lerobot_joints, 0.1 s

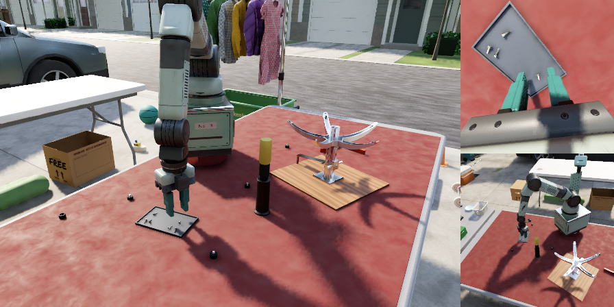R joints 105 53 -2 111 6 17 -47, -125 -451 47, 0 0 -100, 90 44 0, 34. Camera -134 -1239 548, 18 90 -40, 98 -19 1
{"j1.pos": 105.2, "j2.pos": 52.8, "j3.pos": -1.9, "j4.pos": 111.1, "j5.pos": 5.6, "j6.pos": 16.5, "j7.pos": -47.5, "grip.pos": 36}

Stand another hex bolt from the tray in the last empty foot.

{"j1.pos": 105.0, "j2.pos": 53.9, "j3.pos": -1.8, "j4.pos": 110.7, "j5.pos": 5.6, "j6.pos": 15.5, "j7.pos": -47.4, "grip.pos": 36}
